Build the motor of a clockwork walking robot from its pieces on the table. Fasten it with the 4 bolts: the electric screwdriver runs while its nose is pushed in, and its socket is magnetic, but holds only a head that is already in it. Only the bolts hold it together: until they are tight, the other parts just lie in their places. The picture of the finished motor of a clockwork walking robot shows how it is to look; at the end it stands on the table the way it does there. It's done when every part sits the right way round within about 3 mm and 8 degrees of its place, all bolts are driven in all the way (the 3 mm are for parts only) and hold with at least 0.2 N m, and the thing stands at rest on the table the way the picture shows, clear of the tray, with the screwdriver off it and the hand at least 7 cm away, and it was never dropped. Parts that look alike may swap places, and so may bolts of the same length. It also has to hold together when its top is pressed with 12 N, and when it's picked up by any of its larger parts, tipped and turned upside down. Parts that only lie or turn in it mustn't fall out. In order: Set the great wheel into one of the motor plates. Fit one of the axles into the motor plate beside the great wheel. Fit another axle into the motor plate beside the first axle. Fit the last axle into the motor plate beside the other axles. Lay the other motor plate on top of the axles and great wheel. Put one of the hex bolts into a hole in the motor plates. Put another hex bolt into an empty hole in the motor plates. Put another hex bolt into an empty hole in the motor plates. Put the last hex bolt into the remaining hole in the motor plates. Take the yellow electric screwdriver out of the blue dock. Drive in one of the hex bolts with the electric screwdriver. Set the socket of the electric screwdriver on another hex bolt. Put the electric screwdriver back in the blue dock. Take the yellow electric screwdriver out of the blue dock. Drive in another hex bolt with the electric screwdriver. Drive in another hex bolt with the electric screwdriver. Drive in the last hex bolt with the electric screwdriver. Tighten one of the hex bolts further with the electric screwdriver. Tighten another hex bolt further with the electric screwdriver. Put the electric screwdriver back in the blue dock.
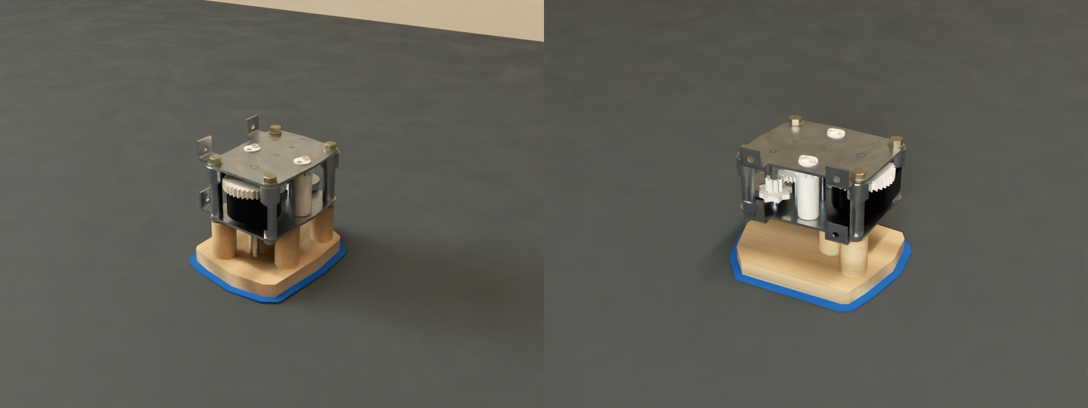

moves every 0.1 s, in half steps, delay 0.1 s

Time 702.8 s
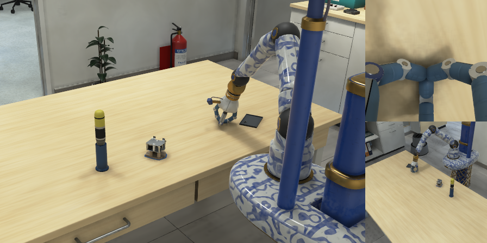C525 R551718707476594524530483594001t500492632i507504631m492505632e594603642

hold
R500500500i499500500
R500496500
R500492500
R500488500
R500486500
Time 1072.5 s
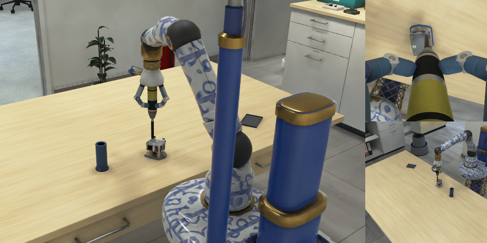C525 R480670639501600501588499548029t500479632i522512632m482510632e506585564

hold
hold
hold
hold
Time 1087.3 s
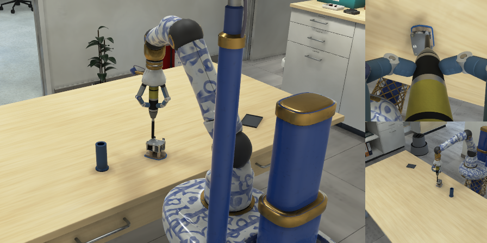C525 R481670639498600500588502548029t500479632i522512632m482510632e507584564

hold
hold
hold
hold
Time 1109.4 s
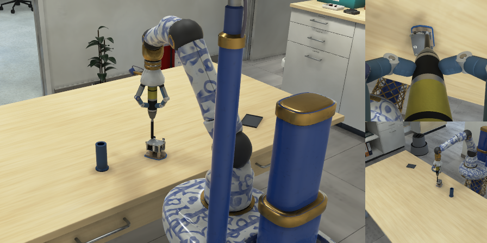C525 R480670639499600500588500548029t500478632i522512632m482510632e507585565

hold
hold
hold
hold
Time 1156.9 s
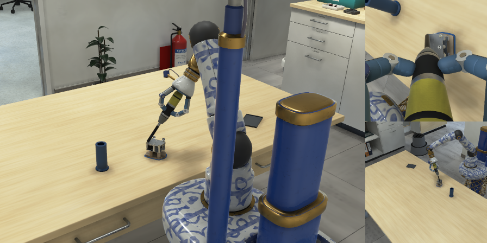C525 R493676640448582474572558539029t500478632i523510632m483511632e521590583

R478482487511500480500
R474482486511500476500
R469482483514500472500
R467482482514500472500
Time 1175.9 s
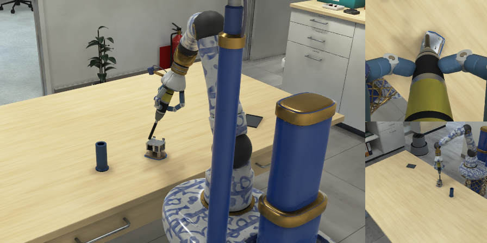C525 R489669633466594495552523582029t500478632i524510631m484512631e523578563

R500494500520440492500
R500492500520440494500
R498494500518442494500
R498494500518440492500
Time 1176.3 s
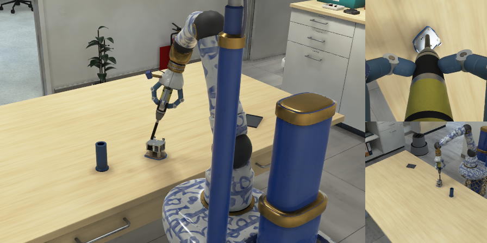C525 R489669633473596496511508599029t500478632i524510631m484512631e523578562

R498494500516440491500
R498494500514440493500
R498496502514440493500
R498496502512440492500
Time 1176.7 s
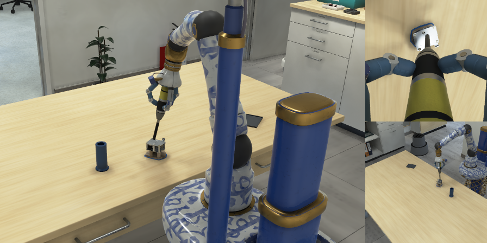C525 R489668633481598496466497594029t500478632i524510631m484512631e523578562

R496494501510440492500
R496494501510438492500
R498496500510438492500
R498496500508438492500
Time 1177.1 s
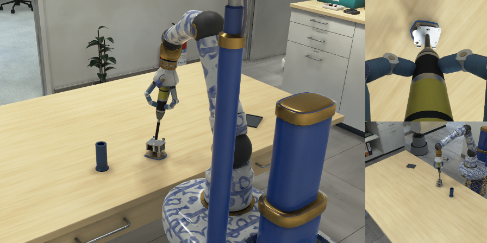C525 R488668633488599497427493568029t500478632i524510632m484512631e523578563

R496496499506440489500
R496496501506438491500
R496498501504438491500
R496498499504444491500
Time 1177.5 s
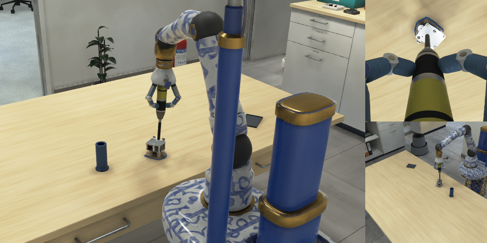C525 R488667633496600498404496528029t500478632i524510632m484512631e522579564

R496498499502450492500m519489485
R498496500501462494500
R500498500501478496500i479489487
R498498500500490498500
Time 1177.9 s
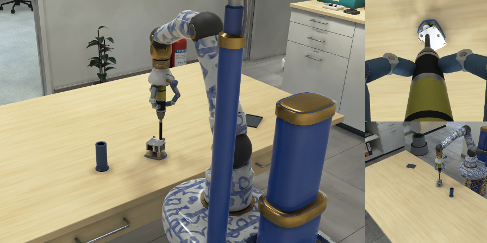C525 R488668633502600499400502495029t500478632i524510632m484512631e521579565

hold
R500498500
hold
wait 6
Rm518488485
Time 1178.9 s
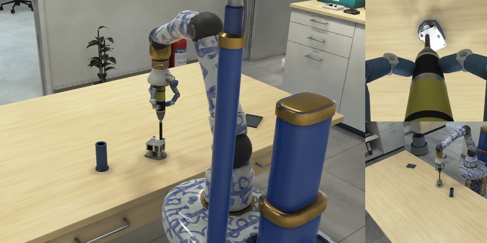C525 R487668633502600499400502493029t500478632i524510632m484512631e521579565

hold
Ri479490487
hold
hold
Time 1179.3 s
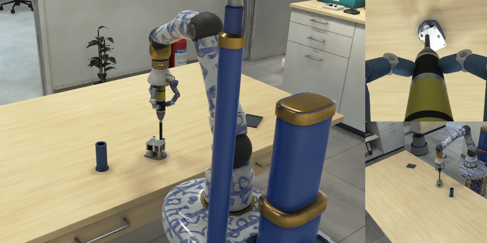C525 R487668633502600499400502493029t500478632i523510632m484512631e521579565

hold
hold
hold
hold
hold
hold
hold
hold
hold
hold
hold
hold
hold
hold
hold
hold
hold
hold
hold
hold
hold
hold
hold
hold
hold
hold
hold
hold
hold
hold
hold
hold
hold
hold
hold
hold
hold
hold
hold
hold
hold
hold
hold
hold
hold
hold
hold
hold
hold
hold
hold
hold
hold
hold
hold
hold
hold
hold
hold
hold
hold
hold
hold
hold
hold
hold
hold
hold
hold
hold
hold
hold
hold
Ri479489486
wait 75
Rt500515489
R498498500500498498500
R494498501499498496500
R487498503498500489500
R480498506498500481500e460520516
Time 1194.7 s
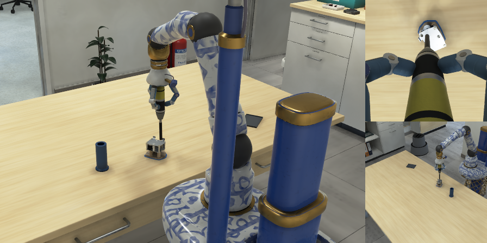C525 R487668633505600499400504492029t500478632i523510632m484512631e520580565

R472500508497500477500
R465504509496500472500
R465508511497500469500
R463510510497500469500
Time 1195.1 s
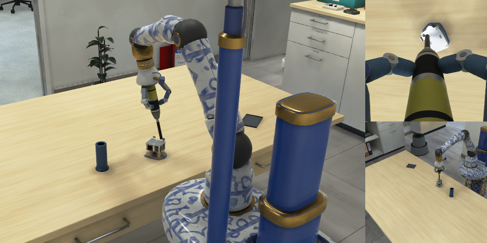C525 R481668635523597496403523492029t500478632i523510632m484512631e510586570

R465514509497500469500
R467516509496500471500
R472516506498500473500
R476516505497500477500
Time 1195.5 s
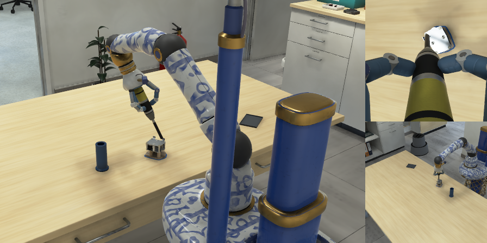C525 R474671637545589494411544491029t500478632i523510632m484512631e496598577

R483512504498500483500
R489510504498500489500
R498506502
R502502500
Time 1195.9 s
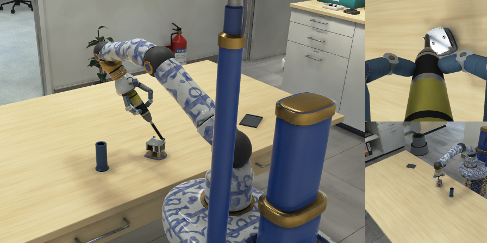C525 R471674638555583492416554490029t500478632i523510632m484512631e489609581

R504502499
R504504499
hold
hold
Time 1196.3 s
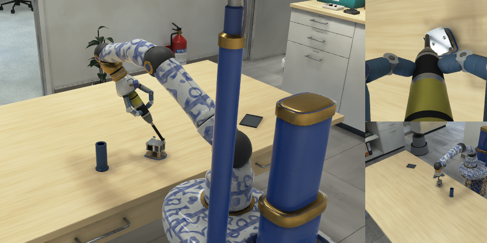C525 R472675638555583492416554490029t500478632i523510632m484512631e489609581

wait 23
Rt500515490
hold
hold
R502500498
R502502498
hold
R500498500
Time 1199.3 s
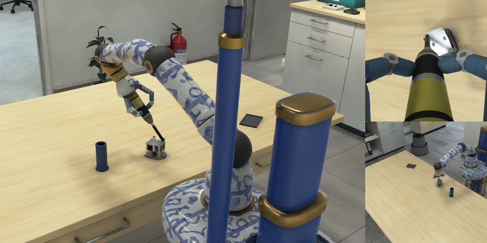C525 R472676638555583492416554490029t500478632i523510632m484512631e489609581

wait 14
Rm518489486
hold
hold
hold
hold
hold
hold
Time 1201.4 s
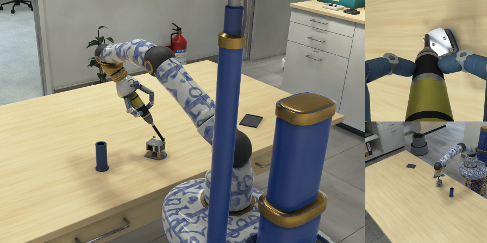C525 R472676638555583492416554490029t500478632i523510632m484512631e489609581

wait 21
Ri479488485
hold
hold
hold
hold
hold
hold
hold
hold
R502496498502500502500
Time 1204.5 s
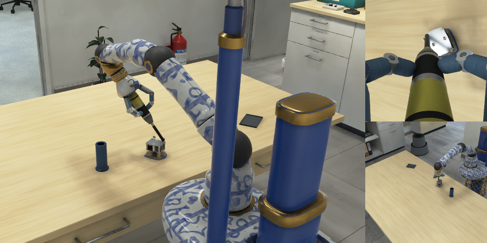C525 R472676638555583492416554490029t500478632i523510632m484512631e489609581

R506494499501500504500
R511490498500500508500
R515488499501500513500
R521486496502500519500
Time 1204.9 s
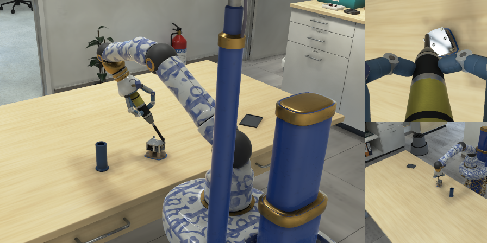C525 R473675638552585493415551490029t500478632i523510632m484512631e491606580

R526484495503500523500
R530484494505500526500
R534484493504500528500
R536486494504500529500
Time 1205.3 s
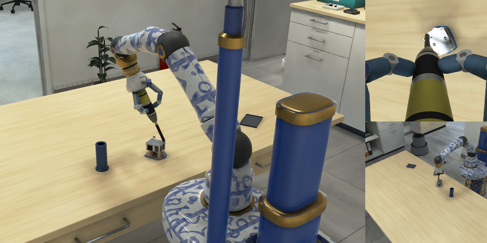C525 R478673637538592495408537491029t500478632i523510632m484512631e500595576

R538486494504500529500
R536490496504500528500
R534492495504500528500
R529494496503500523500
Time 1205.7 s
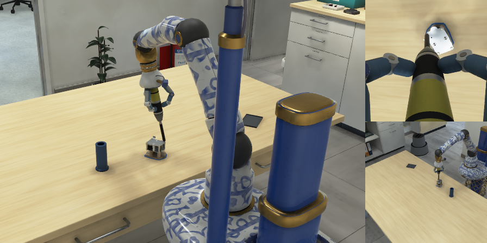C525 R485671636517599498402517492029t500478632i524510632m484512631e513584570

R525496497502500519500
R519498498501500515500
R513498499500500510500
R506498499m518489485
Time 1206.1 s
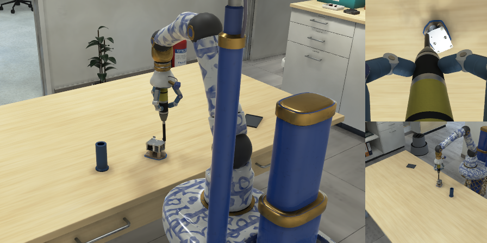C525 R490670635502600500400502492029t500478632i523510632m484512631e521580566

hold
hold
hold
hold
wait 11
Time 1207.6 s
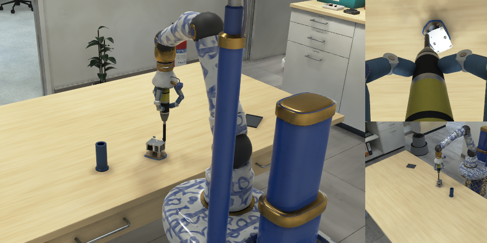C525 R491670635500600500400500492029t500478632i523510632m484512631e522579565

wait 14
R500502500
R500504500
R502506498
R502508498
hold
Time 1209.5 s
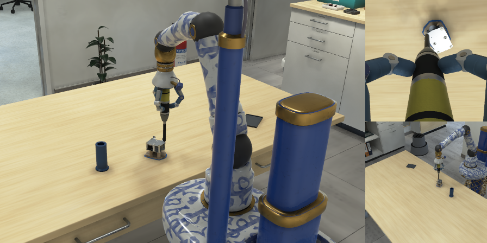C525 R491671635500600500400500492029t500478632i524510632m484512631e522579566

R500506500
hold
R500506500
hold
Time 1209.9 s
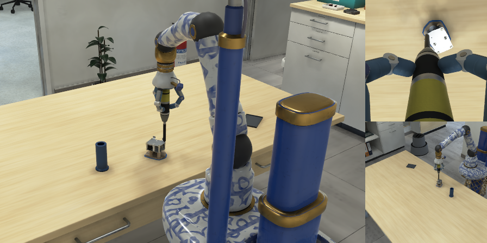C525 R491671635500600500400500492029t500478632i524510632m484512631e522579566

hold
hold
hold
hold
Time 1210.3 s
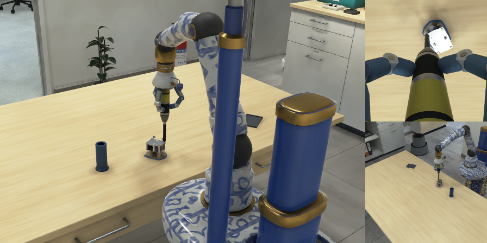C525 R491671635500600500400500492029t500478632i524510632m484512631e522580566

hold
R500502500
R500498500
R500496500
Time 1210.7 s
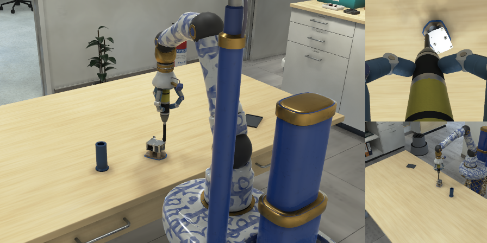C525 R491671635500600500400500492029t500478632i524510632m484512631e522580566

hold
hold
hold
hold
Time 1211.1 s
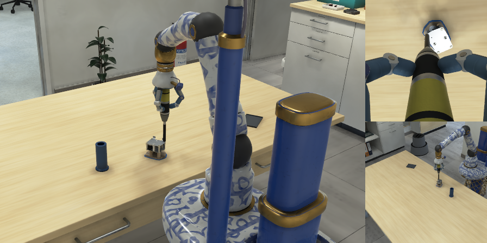C525 R491671635500600500400500492029t500478632i524510632m484512631e522580566

Rm517488486
hold
hold
hold
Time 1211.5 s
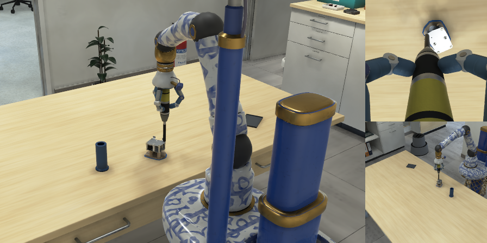C525 R491671635500600500400500492029t500478632i523510632m484512631e522580566

hold
hold
hold
hold
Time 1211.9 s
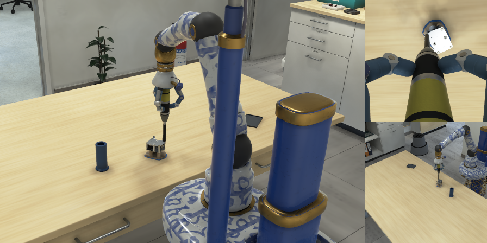C525 R491671635500600500400500492029t500478632i523510632m484512631e522580566

hold
hold
hold
hold
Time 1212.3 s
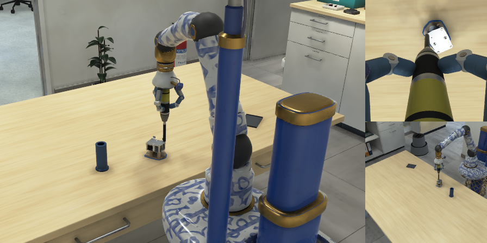C525 R491671635500600500400500492029t500478632i523510632m484512631e522580566

hold
hold
hold
hold
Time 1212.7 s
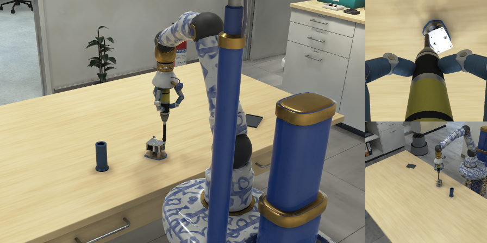C525 R491671635500600500400500492029t500478632i523510632m484512631e522580566

hold
hold
hold
hold
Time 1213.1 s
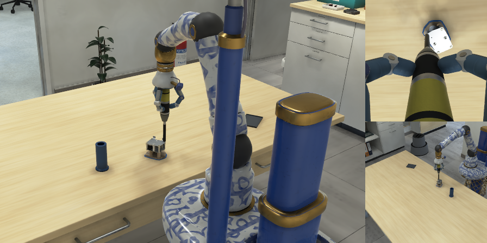C525 R491671635500600500400500492029t500478632i523510632m484512631e522580566

hold
Rt500515491
hold
hold
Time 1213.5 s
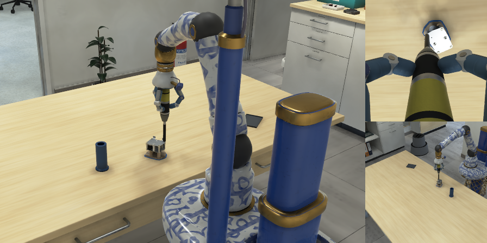C525 R491671635500600500400500492029t500478632i523510632m484512631e522580566

hold
R500502500
R500510500
R500514500
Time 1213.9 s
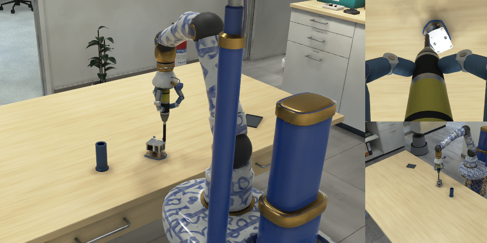C525 R491671635501600500400501492029t500478632i523510632m484512631e522580566

hold
hold
hold
R500512500
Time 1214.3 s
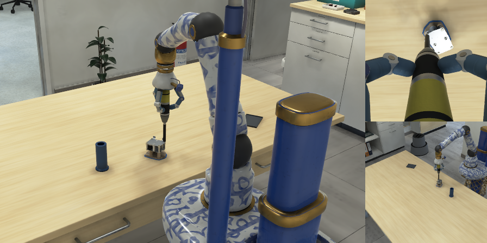C525 R491672635501600500400500492029t500478632i523510632m484512631e521580566

R500520500
R500524498
Ri478491486m518487486
hold
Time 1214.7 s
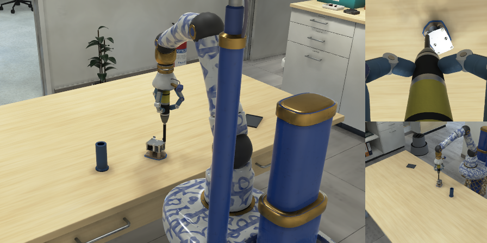C525 R491672635500600500400500492029t500478631i524510631m484512631e521580566

hold
R500522500
hold
hold
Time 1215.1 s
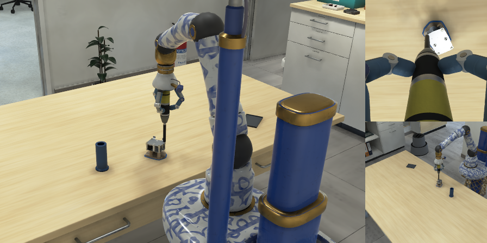C525 R491672635500600500400500492029t500478631i523510631m483512631e521580566

R500522500
hold
hold
hold
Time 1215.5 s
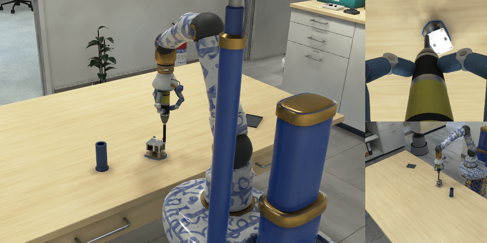C525 R491672635500600500400500492029t500478631i525508631m485513630e521580566

hold
hold
hold
hold
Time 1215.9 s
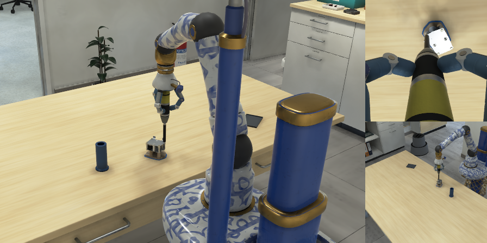C525 R491672635500600500400500492029t500478631i525508631m485513630e521580566

hold
hold
hold
hold
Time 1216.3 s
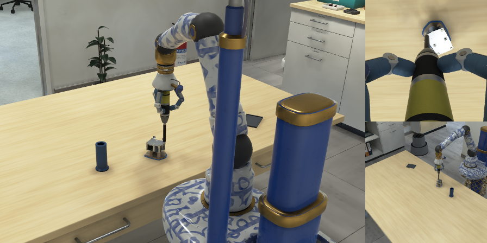C525 R491672635500600500400500492029t500478631i525508631m485513630e521580566

hold
hold
hold
hold
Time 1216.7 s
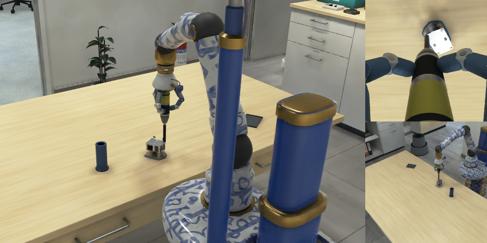C525 R491672635500600500400500492029t500478631i525508631m485513630e521580566

hold
hold
hold
hold
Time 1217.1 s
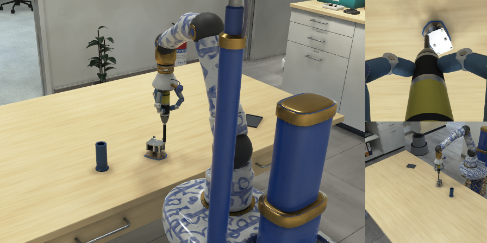C525 R491672635500600500400500492029t500478631i525508631m485513630e521580566

hold
hold
hold
hold
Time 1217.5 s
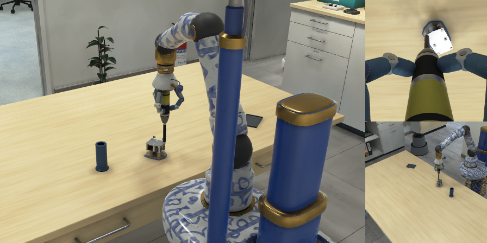C525 R491672635500600500400500492029t500478631i525508631m485513630e521580566

hold
hold
hold
hold
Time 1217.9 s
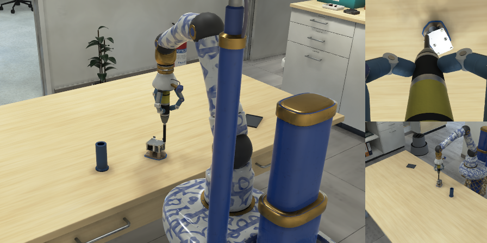C525 R491672635500600500400500492029t500478631i524508631m485513630e521580566

hold
hold
hold
R500518502
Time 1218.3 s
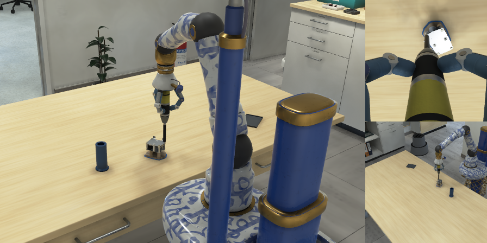C525 R491672635500600500400500492029t500478631i524509631m485513630e521580566

R500510502
R500504500
R500498500
R500498500
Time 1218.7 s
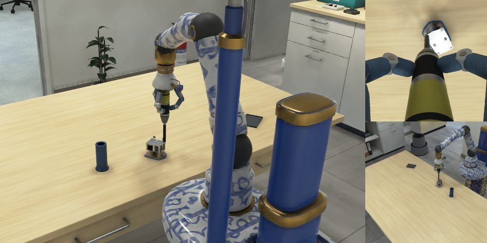C525 R491672635500600500400500492029t500478632i524509631m484513631e521580566

hold
hold
Rm518487486
hold
